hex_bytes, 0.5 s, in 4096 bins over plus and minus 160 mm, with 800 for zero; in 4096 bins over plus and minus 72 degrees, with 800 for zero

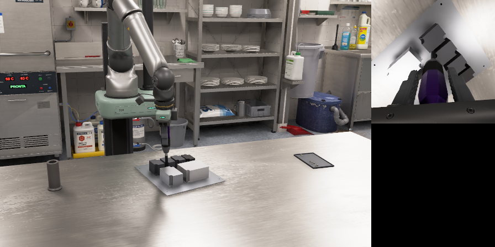R -64 446 1295, 3 99 12, 7 -13 99, 45. Base. Camera 595, 0 29 96, 100 -2 0

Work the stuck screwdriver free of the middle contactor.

8247EF8028107EE7D4982800800800
